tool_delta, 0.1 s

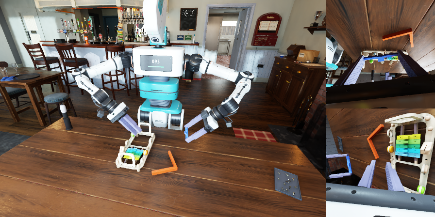R -137 483 691, 67 73 -12, -65 66 38, 31. L 137 491 692, -69 71 14, -7 12 -99, 97. Base. Camera 644, 0 45 89, 100 -1 0

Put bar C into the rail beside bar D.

R498493492504499544500 L463506534500500507490 B500500500
